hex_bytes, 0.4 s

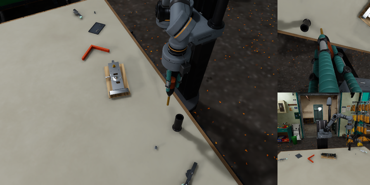R 124 738 577, 0 100 2, -100 0 7, 36. Base. Camera 1025, -1 81 59, 100 2 0

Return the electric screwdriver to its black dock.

A3B57D881800800800CFA800800800
